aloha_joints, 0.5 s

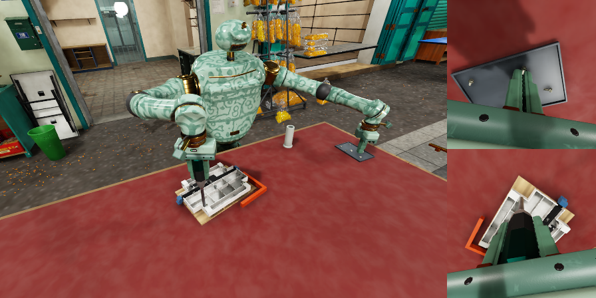R joints 113 48 -89 77 136 -122 -79, 602 -341 187, 0 0 -100, -50 -87 0, 33. L joints 75 52 -55 64 106 -112 -81, 593 466 16, 0 0 -100, 83 -55 0, 2. Torso joints 200. Base. Camera 1080 -452 598, -77 32 -55, 41 91 -5
[1.308, 0.899, -0.954, 1.117, 1.845, -1.962, -1.405, 0.02, 1.976, 0.842, -1.552, 1.344, 2.370, -2.128, -1.381, 0.30, 0.200, 0.000, 0.000, 0.000]

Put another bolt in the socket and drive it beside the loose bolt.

[1.372, 0.919, -0.993, 1.239, 1.987, -2.066, -1.052, 0.00, 1.991, 0.841, -1.586, 1.344, 2.371, -2.099, -1.398, 0.00, 0.199, 0.000, 0.000, 0.000]
